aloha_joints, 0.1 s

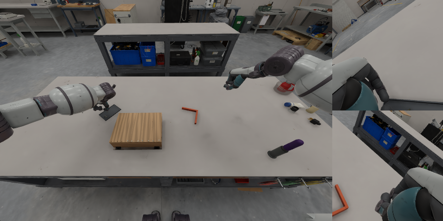R joints 74 73 -53 114 67 -62 25, 677 -373 295, 0 0 -100, 97 26 0, 0, tips 47 80 126, 30 52 79, 8 50 81. L joints 87 52 -92 84 45 -92 127, 732 491 46, 0 4 -100, -5 -100 -4, 0, tips 24 -44 133, 27 -73 136, 9 -55 93. Torso joints 506. Base. Head 0 50. Camera 175 0 711, 64 0 -77, 0 -100 0
[1.512, 0.908, -1.602, 1.458, 0.779, -1.600, 2.215, 0.00, 0.024, -0.044, 0.133, 0.027, -0.073, 0.136, 0.009, -0.055, 0.093, 1.290, 1.271, -0.931, 1.984, 1.166, -1.081, 0.437, 0.00, 0.047, 0.080, 0.126, 0.030, 0.052, 0.079, 0.008, 0.050, 0.081, 0.506, 0.000, 0.000, 0.000, -0.001, 0.874]

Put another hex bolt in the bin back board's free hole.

[1.502, 0.874, -1.611, 1.419, 0.753, -1.597, 2.215, 0.00, 0.024, -0.044, 0.134, 0.027, -0.073, 0.136, 0.009, -0.055, 0.093, 1.290, 1.270, -0.931, 1.982, 1.166, -1.080, 0.437, 0.00, 0.047, 0.080, 0.127, 0.030, 0.052, 0.080, 0.008, 0.050, 0.081, 0.506, 0.000, 0.000, 0.000, -0.001, 0.874]
